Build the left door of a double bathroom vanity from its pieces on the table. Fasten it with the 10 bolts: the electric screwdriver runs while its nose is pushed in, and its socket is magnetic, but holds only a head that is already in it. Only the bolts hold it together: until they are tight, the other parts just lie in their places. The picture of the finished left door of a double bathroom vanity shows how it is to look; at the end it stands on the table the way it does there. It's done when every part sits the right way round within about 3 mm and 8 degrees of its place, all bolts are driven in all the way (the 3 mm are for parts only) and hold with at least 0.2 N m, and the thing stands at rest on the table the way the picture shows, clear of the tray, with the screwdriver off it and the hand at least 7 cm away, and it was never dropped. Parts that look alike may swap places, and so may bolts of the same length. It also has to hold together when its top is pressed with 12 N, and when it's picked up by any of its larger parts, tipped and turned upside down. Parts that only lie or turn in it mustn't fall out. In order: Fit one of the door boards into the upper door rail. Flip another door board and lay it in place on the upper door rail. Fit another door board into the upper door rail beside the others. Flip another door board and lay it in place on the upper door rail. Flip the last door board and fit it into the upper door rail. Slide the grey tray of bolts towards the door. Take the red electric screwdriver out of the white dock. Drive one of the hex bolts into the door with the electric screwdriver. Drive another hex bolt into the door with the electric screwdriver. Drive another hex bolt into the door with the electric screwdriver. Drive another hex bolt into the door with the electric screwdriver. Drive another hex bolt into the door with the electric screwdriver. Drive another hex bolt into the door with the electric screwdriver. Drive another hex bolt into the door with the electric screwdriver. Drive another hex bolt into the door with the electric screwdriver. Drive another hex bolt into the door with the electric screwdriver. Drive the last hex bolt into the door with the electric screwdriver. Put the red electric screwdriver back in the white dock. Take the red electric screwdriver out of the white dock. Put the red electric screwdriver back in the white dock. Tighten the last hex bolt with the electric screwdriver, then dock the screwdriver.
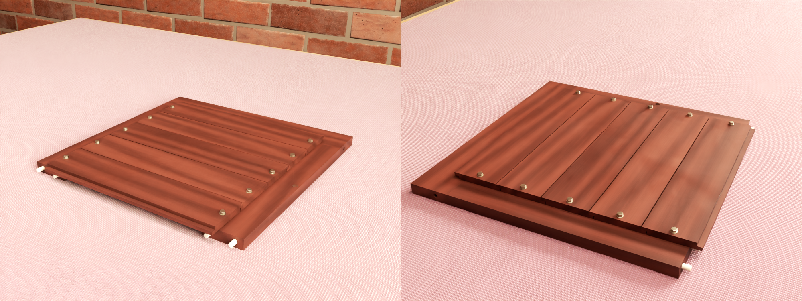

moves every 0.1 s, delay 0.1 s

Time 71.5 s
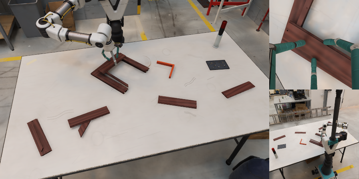C549 R463740533513596525437527427055t500468700i530517700m470517700e367670528

hold
Ri462493489
R500503501500499500500m537493489
R500508501499498500500i461493488
R500511501
R501511501m538493488
R501507501
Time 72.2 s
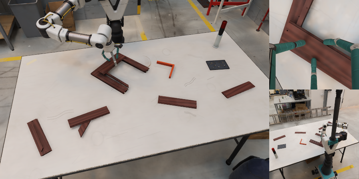C549 R463743533512596524439527426055t500468700i530517700m470517700e367671528

Ri460493488
hold
R500499501m539493488
R500499501
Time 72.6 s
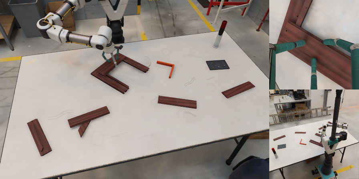C549 R463744533512596524439527426055t500468700i530517700m470517700e367672528

Ri459493488
Rm540493488
Ri459493487
R501499501499499500500
R501500501i458493487
R500501500
R499501498m541493487
R498501498500501500500
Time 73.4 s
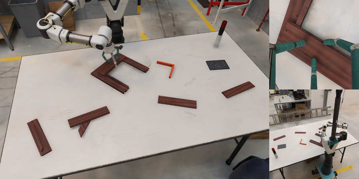C549 R463745533512596524439526425055t500468700i530517700m470517700e367672529

R498501497i457493487
R498501498m542493487
R498501498i457494487
R498500498
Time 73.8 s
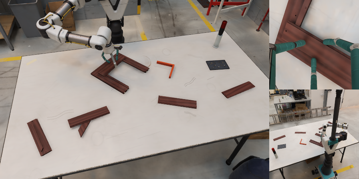C549 R462745532513596524439526425054t500468700i530516700m469516700e366672529

R498500498i457495487m543494487
hold
Ri456496487
Rm544495487
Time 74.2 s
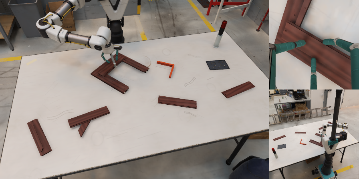C549 R462745532513596524439526425054t500468700i530515700m469516700e366672529

hold
hold
R500499501i456496487
R499500501i456496486
R499501502i455497486
